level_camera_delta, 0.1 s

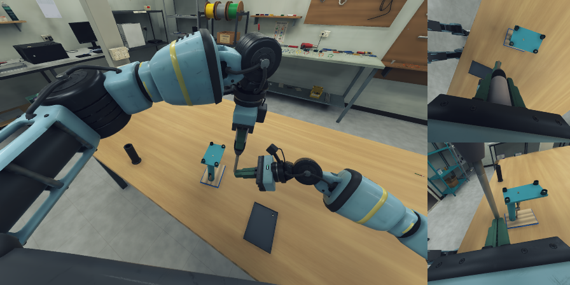R 89 436 295, -85 45 26, 29 0 96, 1. L 77 275 298, 0 100 0, 26 0 97, 32. Base. Camera 601, 0 69 72, 100 0 0

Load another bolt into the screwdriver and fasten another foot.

R500500500500500500499 L500499500500500500490
